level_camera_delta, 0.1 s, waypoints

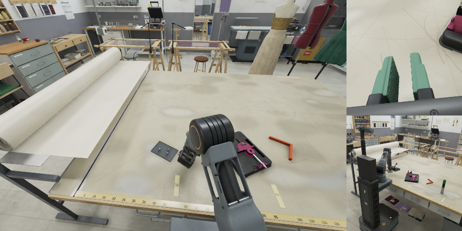R 149 654 541, 45 29 84, 89 -2 -46, 19. Base. Camera 1502, 0 64 77, 100 0 0

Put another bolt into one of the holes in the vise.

R362516491476499514500 B500500500
